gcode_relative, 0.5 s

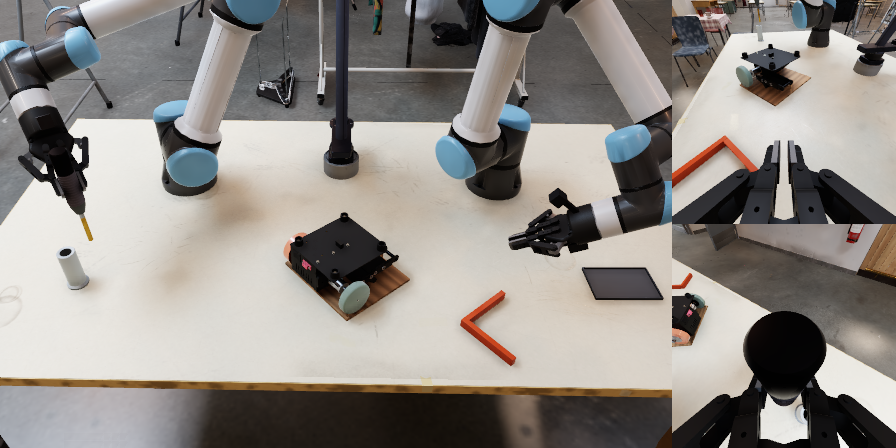R 445 -530 274, 62 45 -65, 59 -81 0, 33. L 444 384 137, -15 -85 -50, -98 17 0, 8. Camera 1334 13 937, -76 -2 -65, -2 100 0

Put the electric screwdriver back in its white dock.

T1 G91 G1 X4.7 Y-53.2 Z-8.9 A1.2 B-1.3 C-5.1 S23.2
T2 G91 G1 X0.0 Y0.1 Z0.0 A0.0 B0.0 C0.0 S9.0
